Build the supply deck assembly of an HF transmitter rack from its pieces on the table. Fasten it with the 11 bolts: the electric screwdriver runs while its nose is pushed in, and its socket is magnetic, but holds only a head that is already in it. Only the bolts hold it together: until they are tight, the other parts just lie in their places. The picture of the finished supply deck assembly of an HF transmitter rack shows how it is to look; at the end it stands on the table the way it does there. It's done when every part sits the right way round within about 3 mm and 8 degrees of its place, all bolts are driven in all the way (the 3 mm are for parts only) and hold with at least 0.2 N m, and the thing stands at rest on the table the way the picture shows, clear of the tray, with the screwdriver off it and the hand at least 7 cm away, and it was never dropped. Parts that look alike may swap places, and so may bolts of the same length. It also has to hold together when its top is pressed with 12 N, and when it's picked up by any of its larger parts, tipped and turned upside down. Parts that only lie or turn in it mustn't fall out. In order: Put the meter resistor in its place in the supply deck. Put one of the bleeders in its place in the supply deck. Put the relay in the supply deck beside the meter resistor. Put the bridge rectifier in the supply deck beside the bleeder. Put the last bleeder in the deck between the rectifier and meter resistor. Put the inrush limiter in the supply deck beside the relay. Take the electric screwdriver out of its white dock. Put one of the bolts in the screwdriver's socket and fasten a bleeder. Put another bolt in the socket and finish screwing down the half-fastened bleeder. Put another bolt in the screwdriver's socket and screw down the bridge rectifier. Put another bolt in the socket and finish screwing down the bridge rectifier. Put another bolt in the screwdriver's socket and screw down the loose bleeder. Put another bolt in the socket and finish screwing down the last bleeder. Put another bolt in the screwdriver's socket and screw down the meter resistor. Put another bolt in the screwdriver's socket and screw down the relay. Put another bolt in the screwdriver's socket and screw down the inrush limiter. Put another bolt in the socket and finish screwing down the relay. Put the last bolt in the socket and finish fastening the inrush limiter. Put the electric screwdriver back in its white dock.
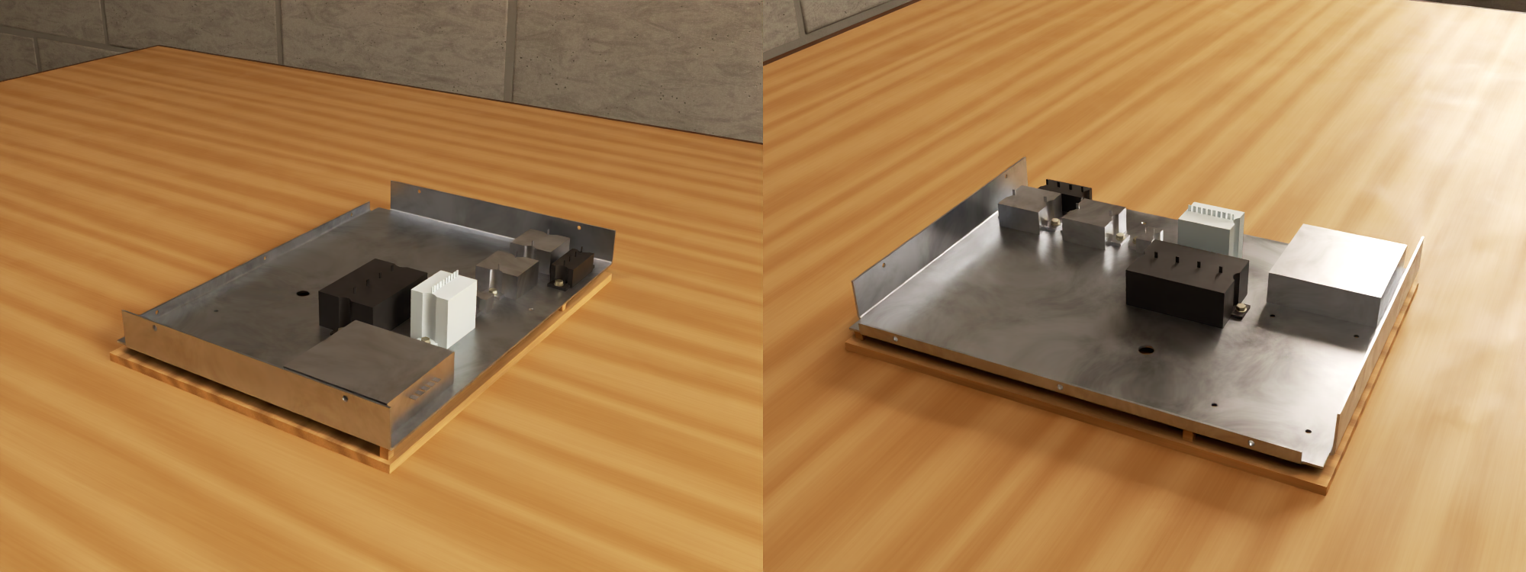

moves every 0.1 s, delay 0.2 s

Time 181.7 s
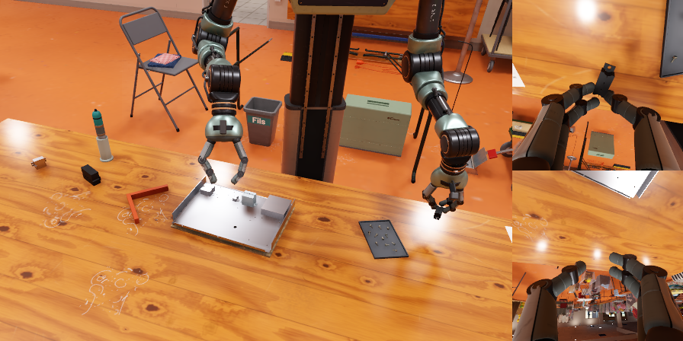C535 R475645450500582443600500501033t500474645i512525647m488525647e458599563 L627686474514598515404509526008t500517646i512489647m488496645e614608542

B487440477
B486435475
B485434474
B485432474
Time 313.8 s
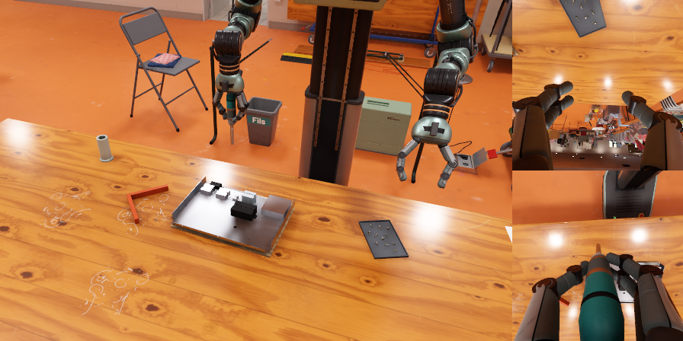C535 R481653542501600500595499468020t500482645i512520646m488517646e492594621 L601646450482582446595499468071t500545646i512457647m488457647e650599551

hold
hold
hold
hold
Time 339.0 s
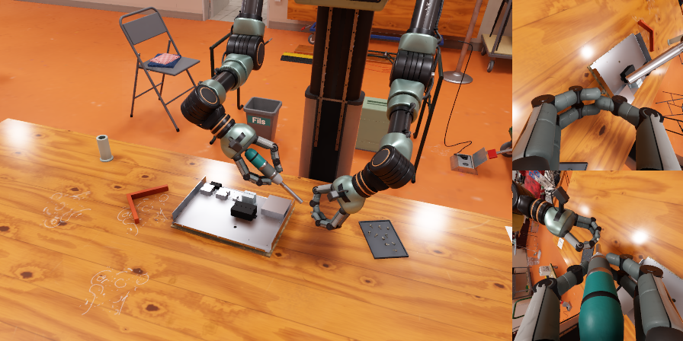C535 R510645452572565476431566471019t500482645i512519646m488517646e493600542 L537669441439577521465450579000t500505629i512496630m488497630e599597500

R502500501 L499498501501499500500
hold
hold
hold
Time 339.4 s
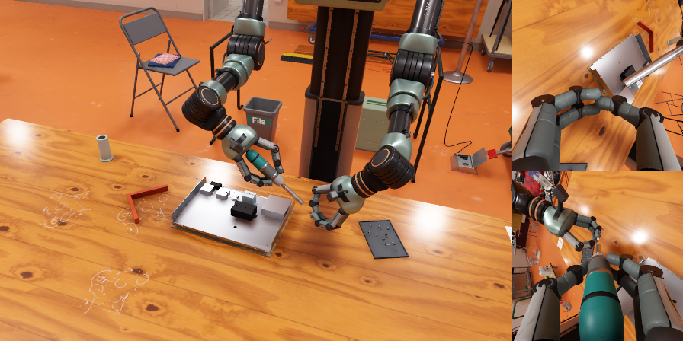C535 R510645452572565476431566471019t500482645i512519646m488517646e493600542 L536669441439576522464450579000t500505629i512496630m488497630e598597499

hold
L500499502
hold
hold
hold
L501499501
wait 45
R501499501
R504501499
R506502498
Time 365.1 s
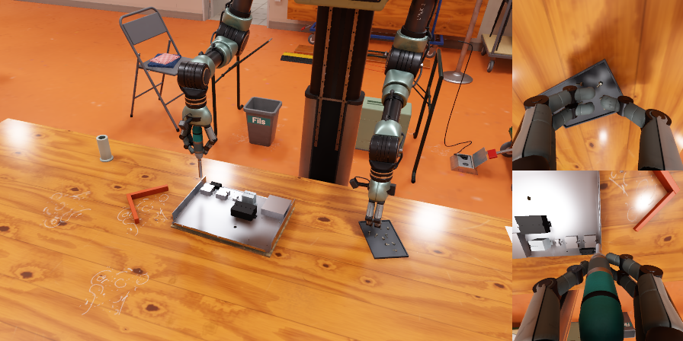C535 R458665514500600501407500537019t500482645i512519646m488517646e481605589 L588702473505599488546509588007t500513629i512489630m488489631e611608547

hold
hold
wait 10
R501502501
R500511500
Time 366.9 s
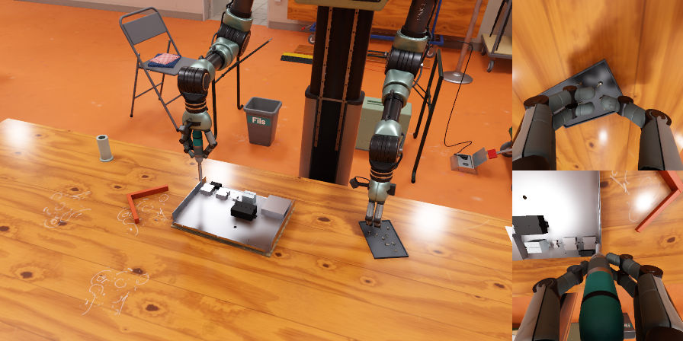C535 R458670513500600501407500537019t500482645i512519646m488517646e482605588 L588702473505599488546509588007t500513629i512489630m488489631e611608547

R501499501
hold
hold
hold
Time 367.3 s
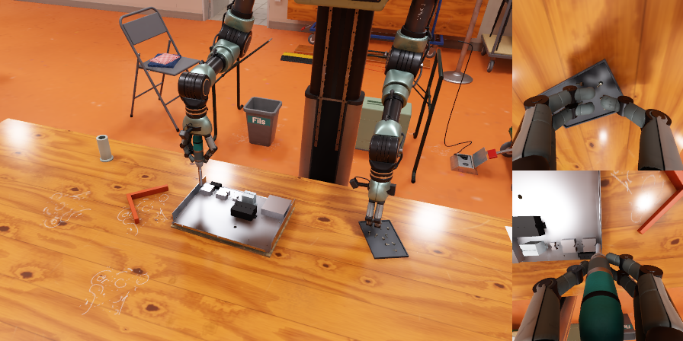C535 R458673513500600501407500537019t500482645i512519646m488517646e483605587 L588702473505599488546509588007t500513629i512489630m488489631e611608547

hold
hold
hold
hold
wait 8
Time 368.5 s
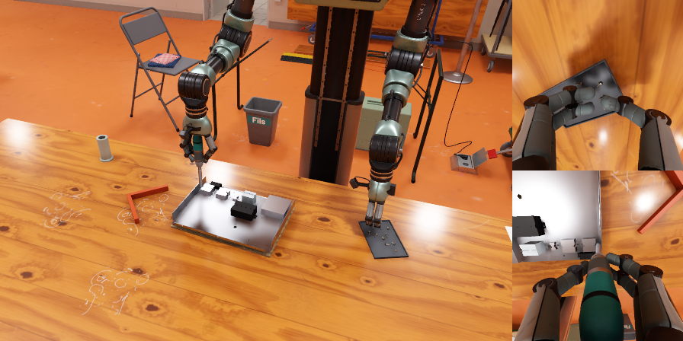C535 R458673513500600501407500537019t500482645i512519646m488517646e483605587 L588702473505599488546509588007t500513629i512489630m488489631e611608547

hold
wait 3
R501499501
R501500501
R501502501
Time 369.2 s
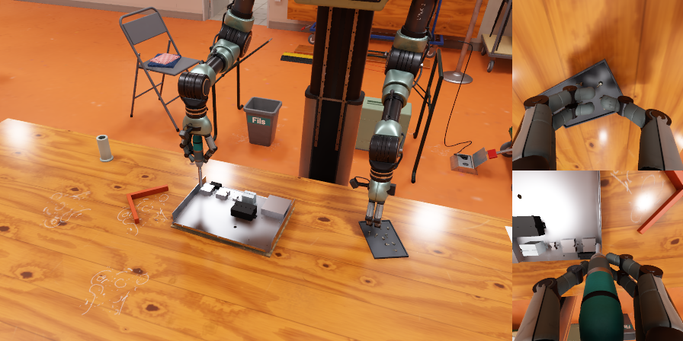C535 R458673513500600501407500537019t500482645i512519646m488517646e483605587 L588702473505599488546509588007t500513629i512489630m488489631e611608547

R501503500
R502503500
R502501500
hold
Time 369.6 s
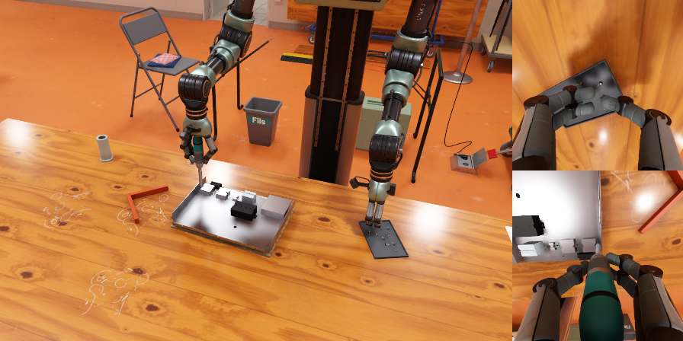C535 R458674513500600501407500537019t500482645i512519646m488517646e484606587 L588702473505599488546509588007t500513629i512489630m488489631e611608547

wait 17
R501499501
hold
hold
R501499500t500526487i500477490
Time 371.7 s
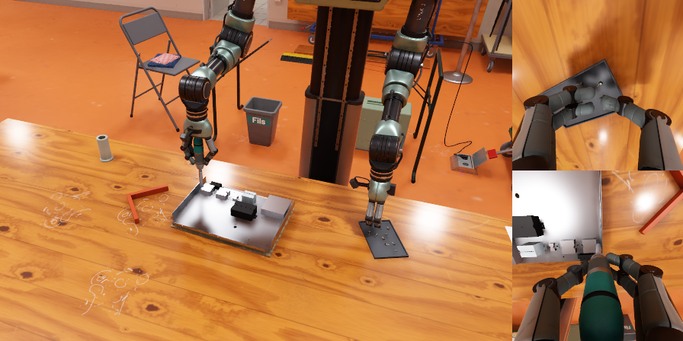C535 R458675513500600501407500537019t500482645i512519646m488517646e484606587 L588702473505599488546509588007t500513629i512489630m488489631e611608547

hold
R501500500
R501500501
R501500501
R501500501
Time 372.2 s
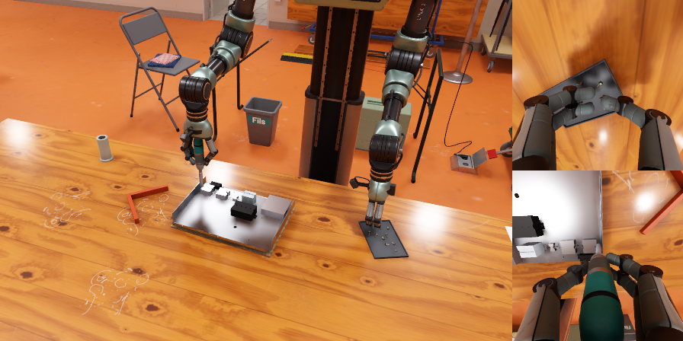C535 R458676513500600501407500537019t500482645i512519646m488517646e484606587 L588702473505599488546509588007t500513629i512489630m488489631e611608547

R501500501
R501500501
R501501501
hold
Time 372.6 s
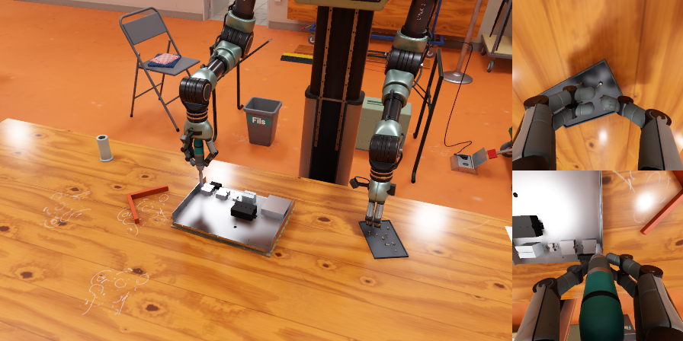C535 R458676513500600501407500537019t500482645i512519646m488517646e484606586 L588702473505599488546509588007t500513629i512489630m488489631e611608547

R501498501
hold
hold
hold
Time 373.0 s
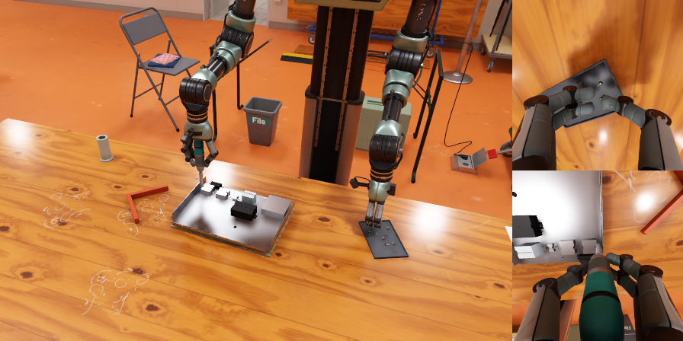C535 R459677513500600501407500537019t500482645i512519646m488517646e484606587 L588702473505599488546509588007t500513629i512489630m488489631e611608547

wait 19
R501499500
R501501500
R501504500
R501505500
R501505500t500525488
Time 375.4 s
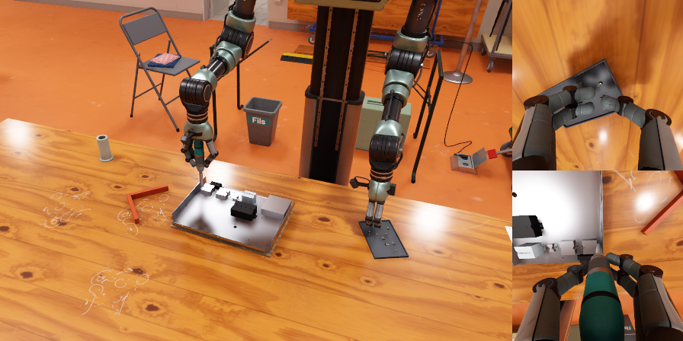C535 R458677513500600501407500537019t500482645i512519646m488517646e484606586 L588702473505599488546509588007t500513629i512489630m488489631e611608547

hold
hold
R501503501
R501504501
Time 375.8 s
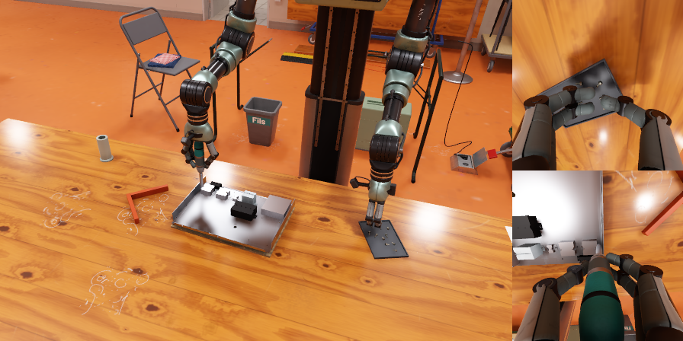C535 R459678513500600501407499537019t500482645i512519646m488517646e485606585 L588702473505599488546509588007t500513629i512489630m488489631e611608547

hold
R500504502
hold
R500504501
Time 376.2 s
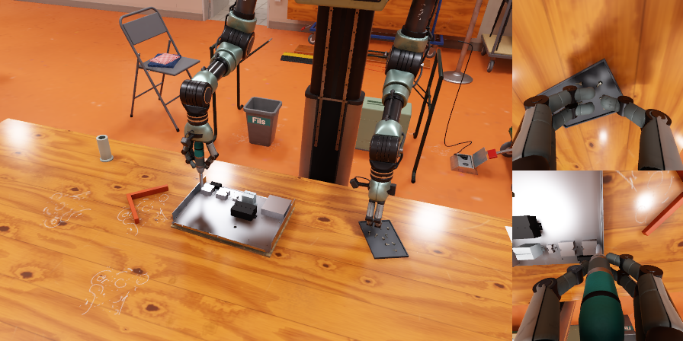C535 R459678513500600501407499537019t500482645i512519646m488517646e485606585 L589702473505599488546509588007t500513629i512489630m488489631e611608547

R500504500
R501504500
hold
R502505502
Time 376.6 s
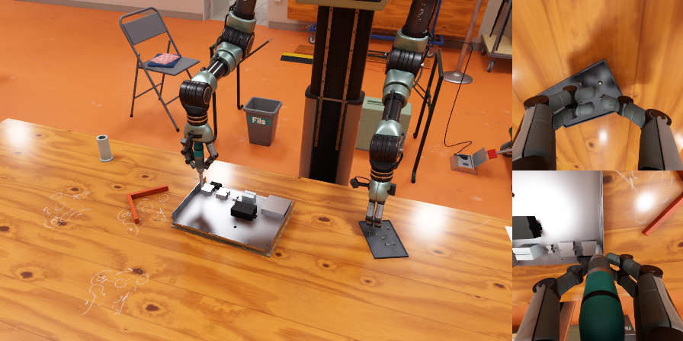C535 R458678512500600502407500537019t500482645i512519646m488517646e485606585 L589702473505599488546509588007t500513629i512489630m488489631e611608547

R501504502
R500504503
R500505502
hold
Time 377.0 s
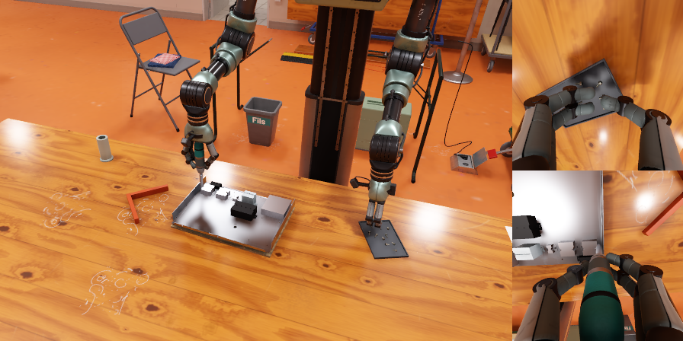C535 R459679513500600501407499537019t500482645i512519646m488517646e485606585 L589702473505599488546509588007t500513629i512489630m488489631e611608547

hold
hold
hold
hold
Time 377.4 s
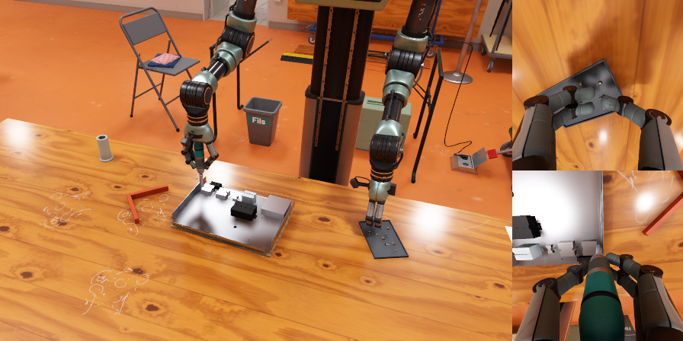C535 R458679513500600501407499537019t500482645i512519646m488517646e485606585 L589702473505599488546509588007t500513629i512489630m488489631e611608547

hold
hold
hold
hold
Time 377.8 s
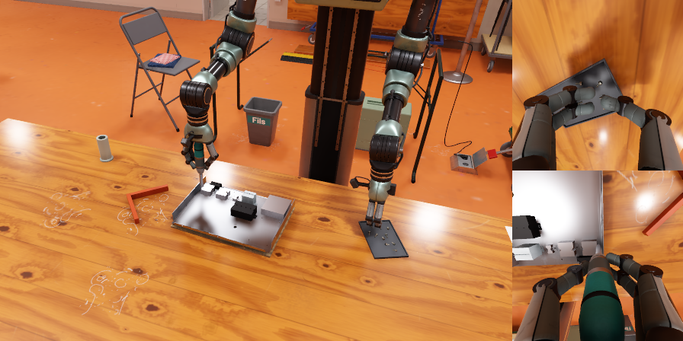C535 R458679513500600501407500537019t500482645i512519646m488517646e485606585 L589702473505599488546509588007t500513629i512489630m488489631e611608547

R501504501
hold
R501505501m500483494
hold
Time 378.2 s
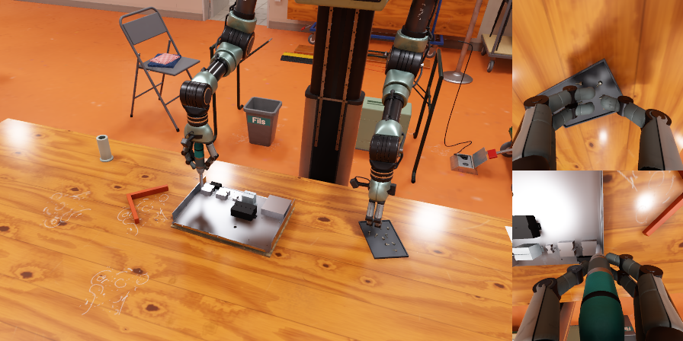C535 R459679513500600501407499536019t500482645i512519646m488517646e485606585 L589702473505599488546509588007t500513629i512489630m488489631e611608547

hold
hold
hold
hold
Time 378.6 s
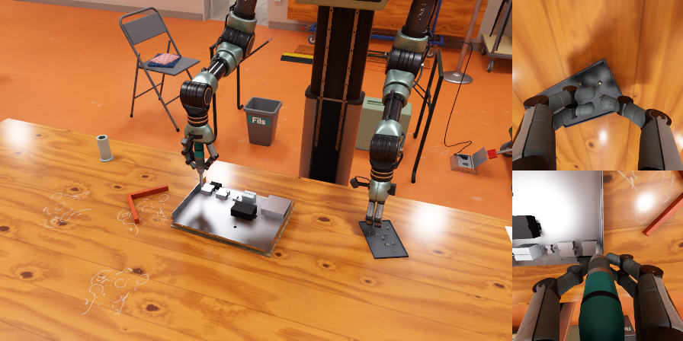C535 R459679513500600501407499537019t500482645i512519646m488517646e485606585 L589702473505599488546509588007t500513629i512489630m488489631e611608547

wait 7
R500504502
R500501502
R500498501
R501496501
R501495501
R501494501
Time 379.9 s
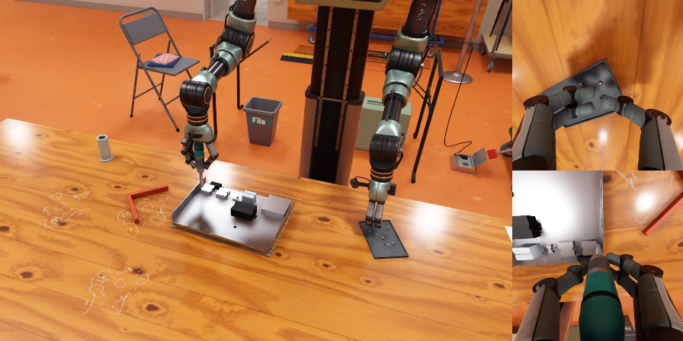C535 R458678513500600501407500537019t500482645i512519646m488517646e485606586 L588702473505599488546509588007t500513629i512489630m488489631e611608547

R501492501
hold
hold
hold
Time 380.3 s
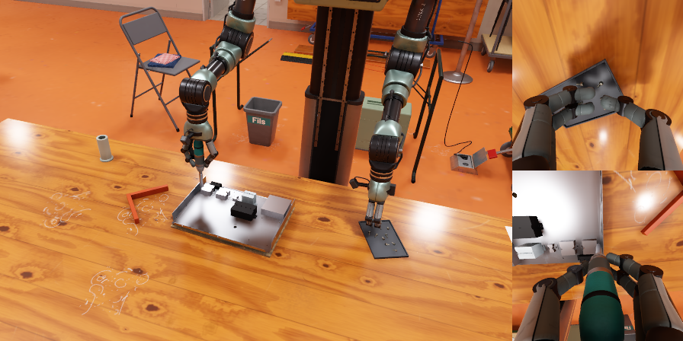C535 R458676513500600501407500537019t500482645i512519646m488517646e484606586 L588702473505599488546509588007t500513629i512489630m488489631e611608547

hold
hold
hold
hold
hold
hold
hold
Rm500483493
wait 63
R501492501 L501503500
R501482501 L501509500500498500500
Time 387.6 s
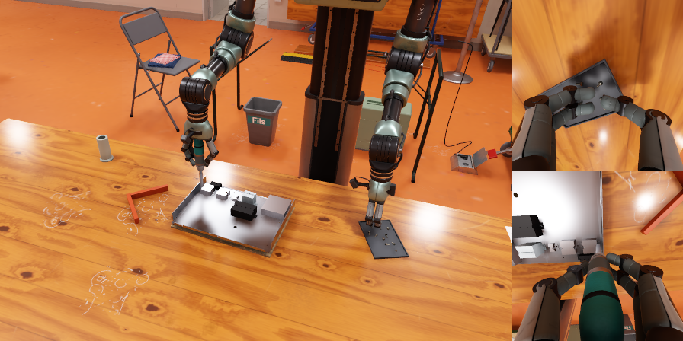C535 R459676513500600501407500537019t500482645i512519646m488517646e484606586 L588702473505599488546509588007t500513629i512489630m488489631e611608547

R500475500 L501512500
R500474500 L500511500
R501477500 L500508500
R501484501 L501506501
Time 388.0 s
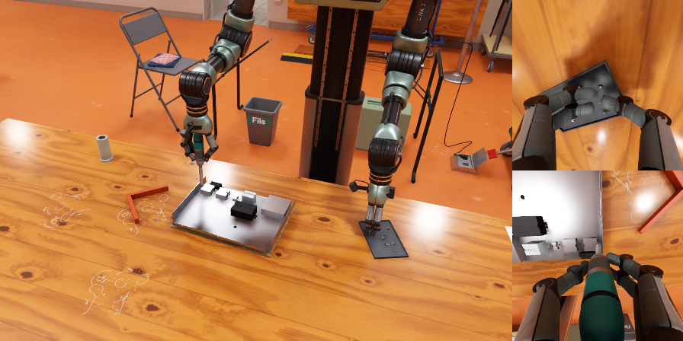C535 R458669513500600501407500537019t500482645i512519646m488517646e482605588 L588706472506599488544508589007t500513629i512489630m488489631e610608544

R501491501 L501503501
hold
Lt500500501
hold
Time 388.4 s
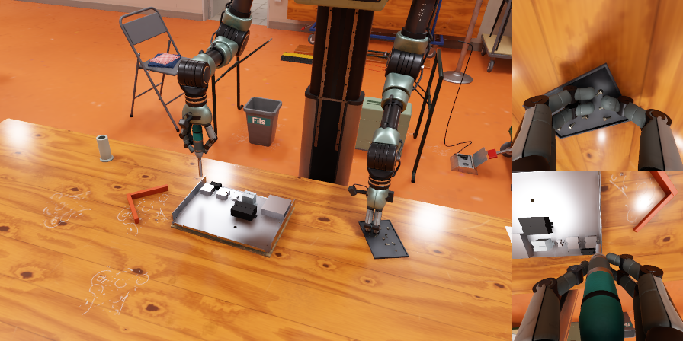C535 R458664513500600501407500537019t500482645i512519646m488517646e481605588 L588708472506599488544508589007t500513629i512489630m488489631e610608543

hold
Rm500482492
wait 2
L501500501
hold
Lt500497500i500503500m500503500
Lt500495500i500505500m500505500
Lt500495500m500505500
Lt500495500i500505500m500505500
